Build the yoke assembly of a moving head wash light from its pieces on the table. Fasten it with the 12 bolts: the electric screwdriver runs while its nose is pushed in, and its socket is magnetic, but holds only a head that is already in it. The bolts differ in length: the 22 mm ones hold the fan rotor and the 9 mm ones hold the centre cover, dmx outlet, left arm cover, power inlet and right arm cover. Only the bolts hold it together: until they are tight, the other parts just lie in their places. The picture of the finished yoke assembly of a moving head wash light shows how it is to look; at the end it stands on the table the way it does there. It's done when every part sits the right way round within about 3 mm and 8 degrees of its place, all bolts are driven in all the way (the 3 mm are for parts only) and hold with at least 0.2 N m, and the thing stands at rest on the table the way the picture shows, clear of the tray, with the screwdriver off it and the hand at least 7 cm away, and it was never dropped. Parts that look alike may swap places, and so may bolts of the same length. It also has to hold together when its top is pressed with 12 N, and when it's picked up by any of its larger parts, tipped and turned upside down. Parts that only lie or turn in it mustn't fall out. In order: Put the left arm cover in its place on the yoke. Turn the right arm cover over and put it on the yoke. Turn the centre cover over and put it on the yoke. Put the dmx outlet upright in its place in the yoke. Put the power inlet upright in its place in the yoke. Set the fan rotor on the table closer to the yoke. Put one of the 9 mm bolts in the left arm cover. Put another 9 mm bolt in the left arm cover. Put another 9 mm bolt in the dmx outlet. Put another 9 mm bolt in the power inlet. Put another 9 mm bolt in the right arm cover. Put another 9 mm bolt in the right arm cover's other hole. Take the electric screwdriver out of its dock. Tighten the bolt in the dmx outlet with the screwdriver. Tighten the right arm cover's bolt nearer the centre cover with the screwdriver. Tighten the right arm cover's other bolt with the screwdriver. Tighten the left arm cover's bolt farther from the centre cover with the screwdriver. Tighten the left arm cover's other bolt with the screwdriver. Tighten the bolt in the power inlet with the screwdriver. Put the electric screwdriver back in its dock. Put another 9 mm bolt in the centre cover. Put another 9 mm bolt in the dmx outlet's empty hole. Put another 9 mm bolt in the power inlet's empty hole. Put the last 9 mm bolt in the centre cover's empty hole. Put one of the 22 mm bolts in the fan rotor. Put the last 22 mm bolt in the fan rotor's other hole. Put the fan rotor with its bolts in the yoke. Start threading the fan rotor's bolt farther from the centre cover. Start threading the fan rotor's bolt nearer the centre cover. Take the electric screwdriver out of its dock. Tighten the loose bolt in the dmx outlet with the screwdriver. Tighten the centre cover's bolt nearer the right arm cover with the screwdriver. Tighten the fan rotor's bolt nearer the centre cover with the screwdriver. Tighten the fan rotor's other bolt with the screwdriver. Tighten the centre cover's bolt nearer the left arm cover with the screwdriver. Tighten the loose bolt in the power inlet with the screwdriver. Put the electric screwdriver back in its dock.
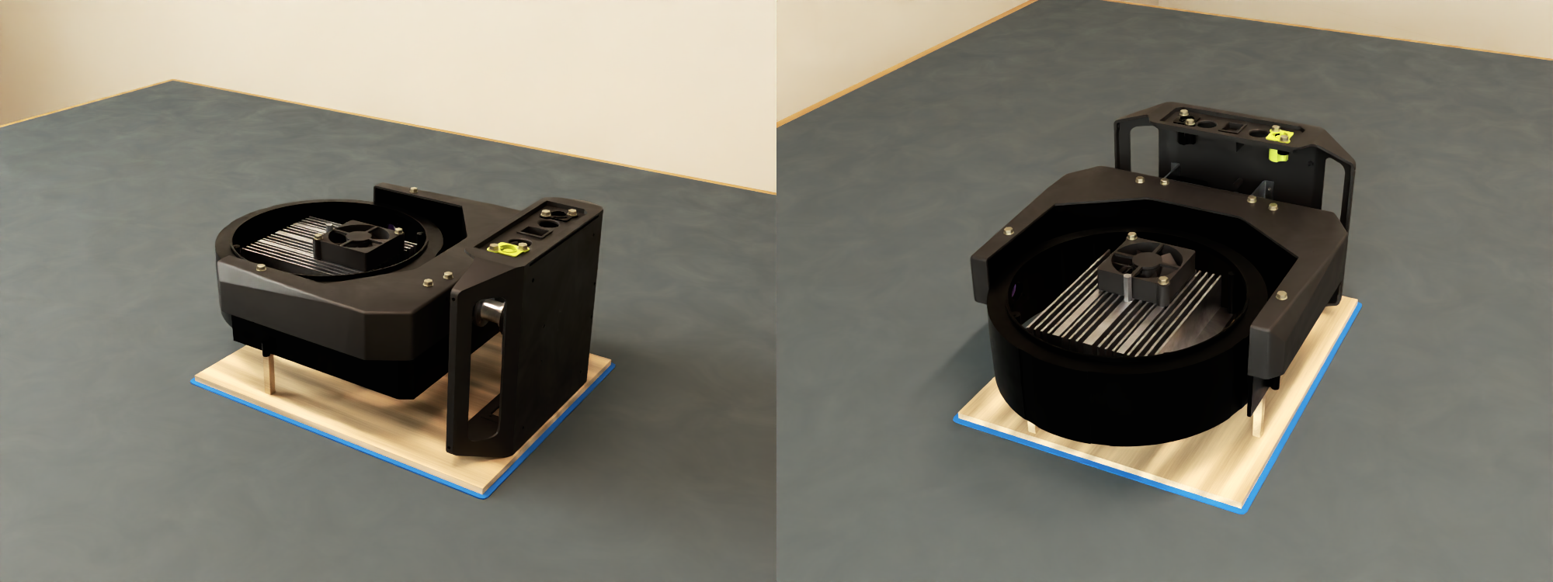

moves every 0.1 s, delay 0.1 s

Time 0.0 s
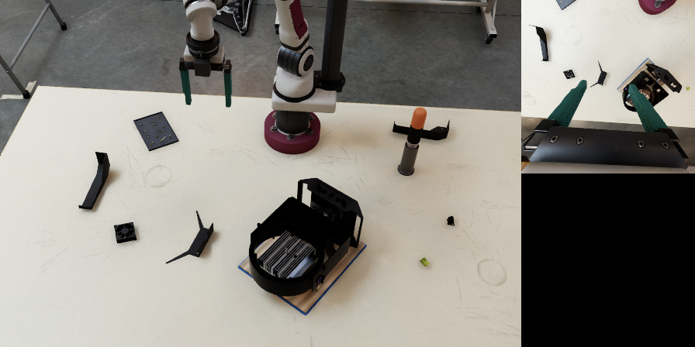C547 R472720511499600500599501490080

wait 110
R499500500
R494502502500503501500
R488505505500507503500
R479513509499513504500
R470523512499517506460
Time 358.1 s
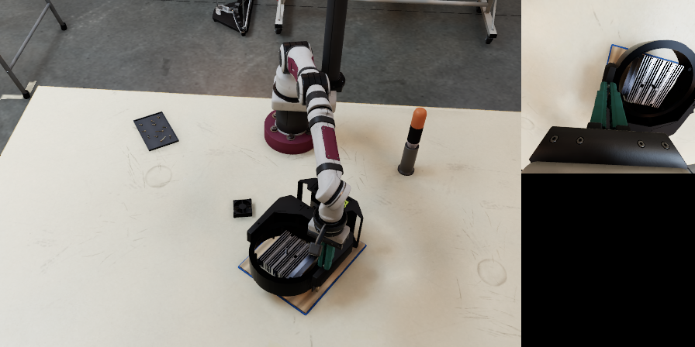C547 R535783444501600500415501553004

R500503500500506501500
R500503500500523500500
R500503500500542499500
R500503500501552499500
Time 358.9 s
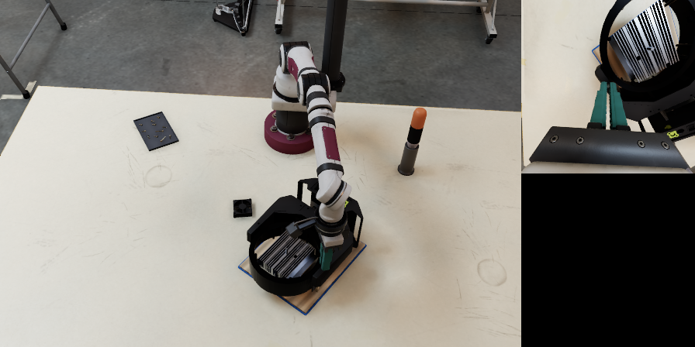C547 R536784445501600499491501600004

R500503500501555500500
R501503500500556500500
R501503500500556500500
R501503500500556499500
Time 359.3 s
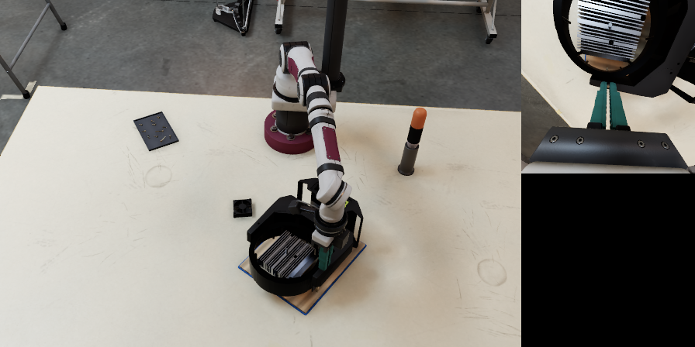C547 R537784445500600499566501575004

R500503500500555499500
R500502499500555499500
R500502499500556500500
R500502499500556500500
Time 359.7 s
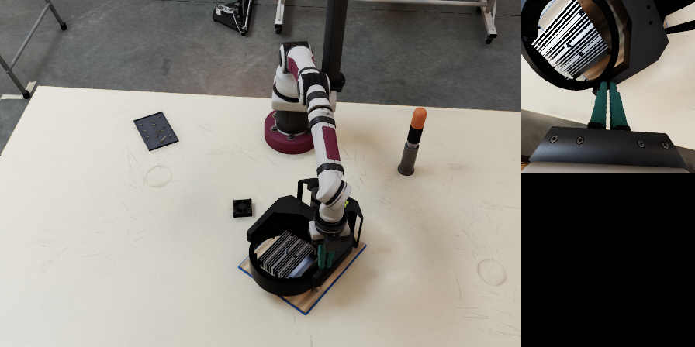C547 R538784444500600500600500504004

R500502499500555500500
R500502499500555500500
R500502499499556500500
R500502499499556500500
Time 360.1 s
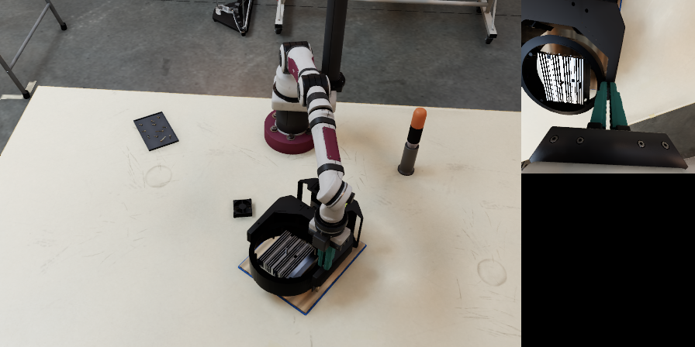C547 R538784443499600500572501430004

R500502499500556499500
R500502500500556499500
R500502500500556500500
R500502500500555500500
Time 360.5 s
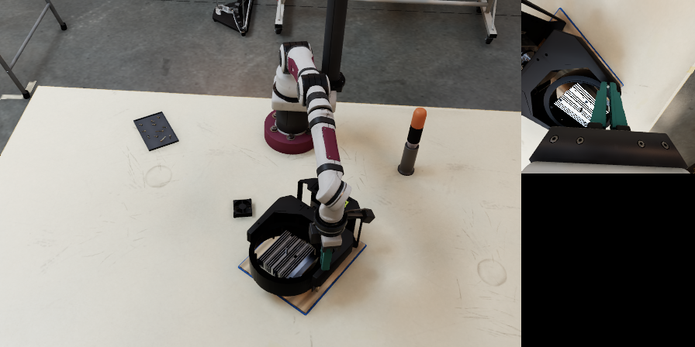C547 R537784442500600500498500400004

R500502500500555500500
R500502500500555500500
R500502500500554500500
R500502500500538500500
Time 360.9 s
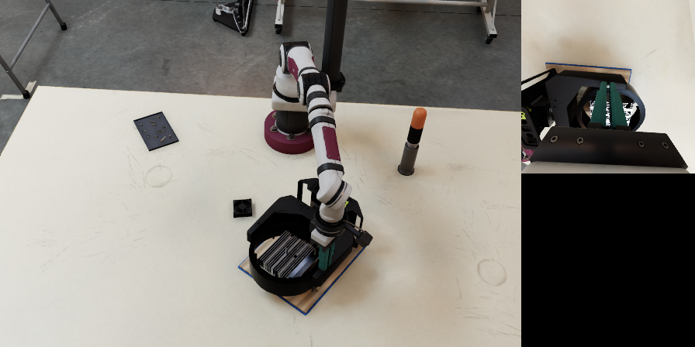C547 R536784443500600500427500432004

hold
R500502500500504500500
hold
hold
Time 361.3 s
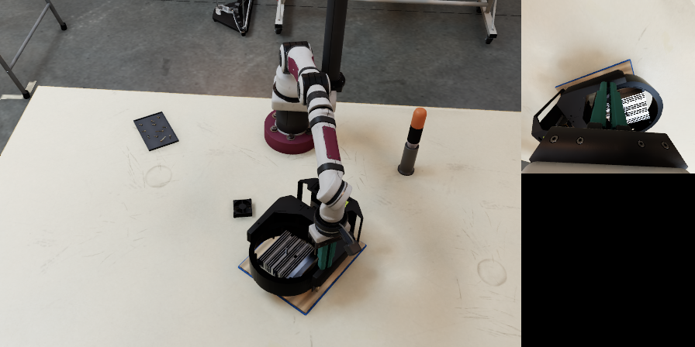C547 R535784443500600500408500460004

hold
R500501500
R500500500
R500499500
hold
R500498500500511500500
R500498500500530500500
R500498500500542499500
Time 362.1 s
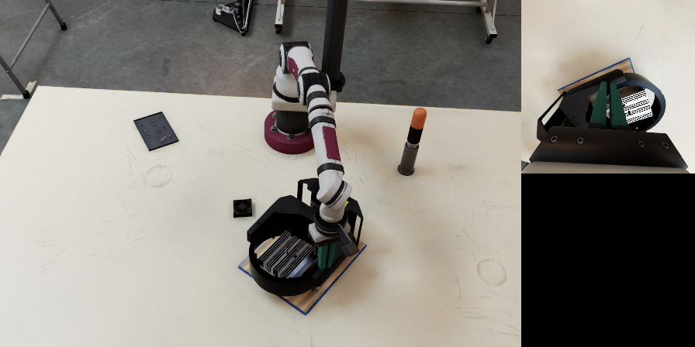C547 R535784443500600500406500466004

R500498500500543499500
R500498500500532500500
R500498500500516500500
R500498500500504500500
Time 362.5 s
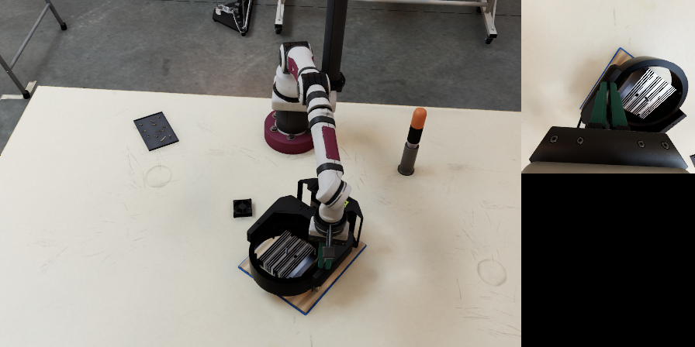C547 R535784444501600500403501524004

hold
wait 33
R500498500500500500514
R500498500500500500505
hold
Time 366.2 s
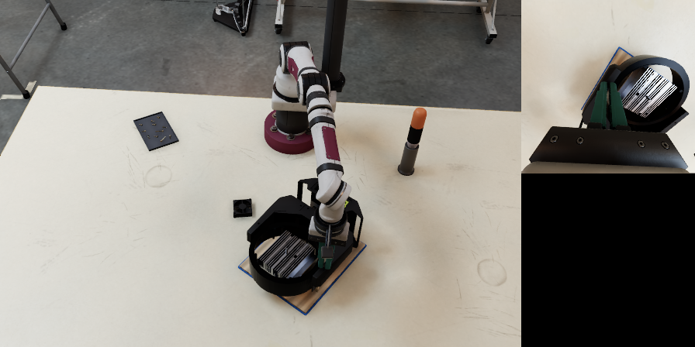C547 R535784444501600500403501525004

hold
R500499500
R500494500
R499488502501499500500
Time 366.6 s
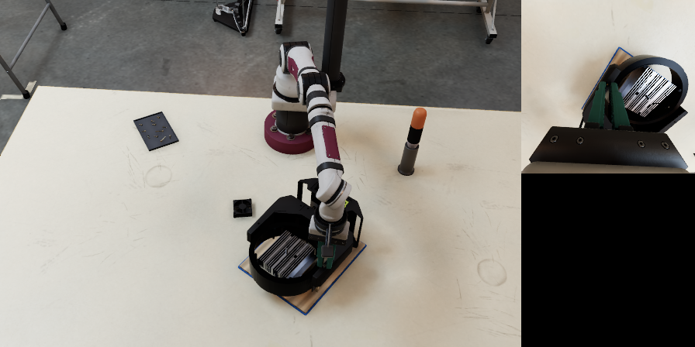C547 R535783444501600500403501525009

R490486513504496499500
R479488526507492497500
R469493536508489496500
R464498540508488496500
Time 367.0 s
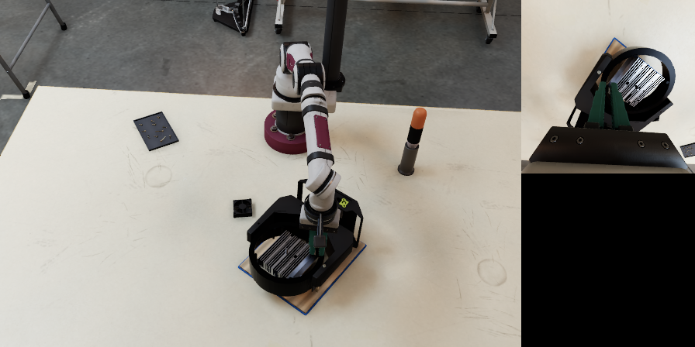C547 R531778449503600505402502519009

R461501541508488495500
R460502541507488495503
R460503541506488495500
R461504540505489495500
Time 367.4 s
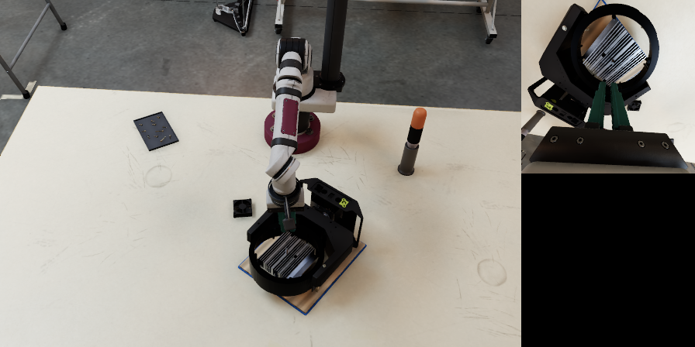C547 R513778467509598516400509500011

R462505540503489495500
R463505541502488495500
R463506541501488495500
R463507542501488495500
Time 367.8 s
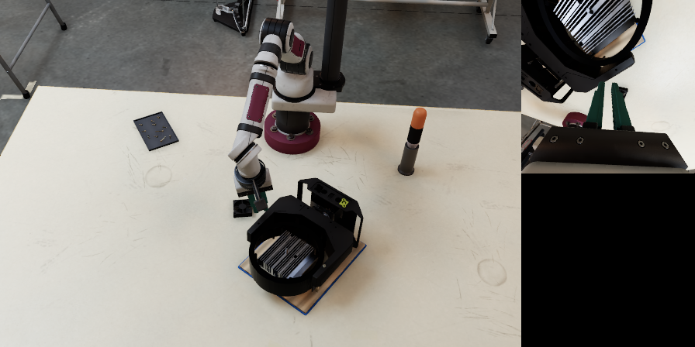C547 R497780483514597521403517484012

R463508543500488495500
R463509543499488496500
R465509542498488496500
R466509542497487497500
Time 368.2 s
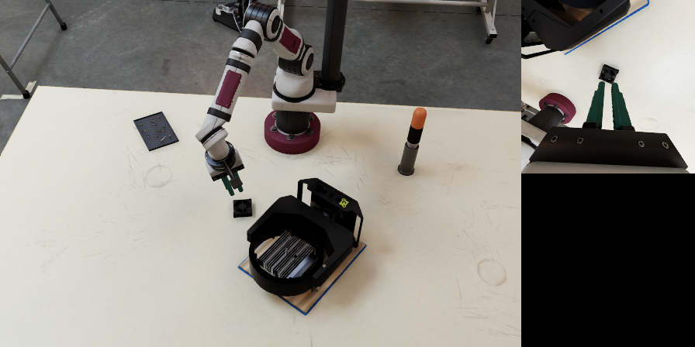C547 R481783501518596521409524467012

R465510542496487497500
R465511542495487498500
R465511542495487499500
R465510542495486500500
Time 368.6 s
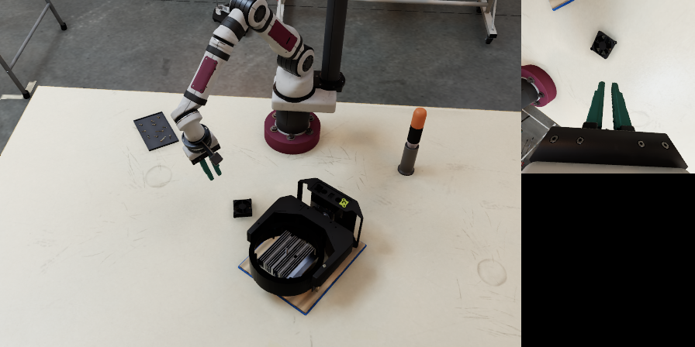C547 R467787518519597517417525449012

R464511542495486501500
R464512541494486502500
R464512541495486502500
R464511542495486503500
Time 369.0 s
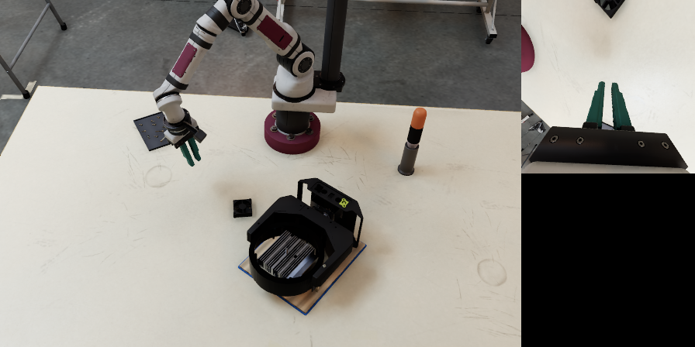C547 R452792535516598511429519432012

R464511542496487505500
R464511542496487506500
R464511542497487506500
R465511542498487507500
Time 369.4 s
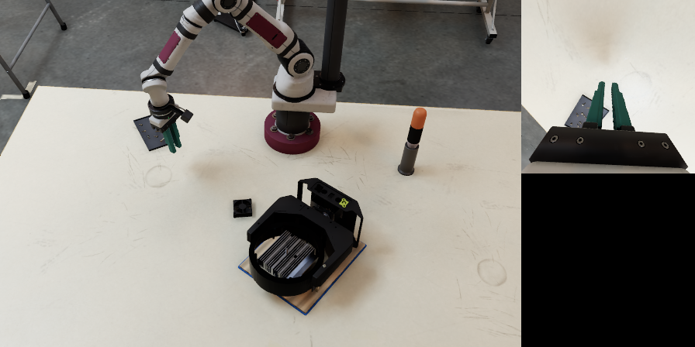C547 R437796552510599505443510418012

R465512544499487507500
R466511544499488507500
R468511543500489508500
R472511539501490508500
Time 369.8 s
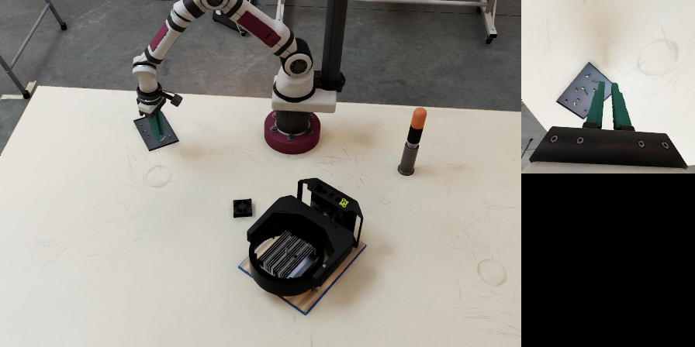C547 R423801570500600502458502409012

R480511528501493505500
R488510517501496503500
R493506509
R498503504
